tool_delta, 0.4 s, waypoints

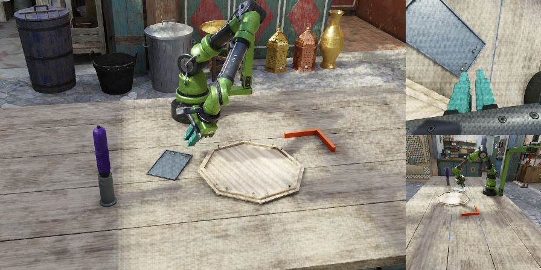R -36 700 1186, -40 86 31, -43 -47 77, 13. Camera 1527, 0 50 87, 100 -1 0

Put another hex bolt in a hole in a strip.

R519513517495515549500
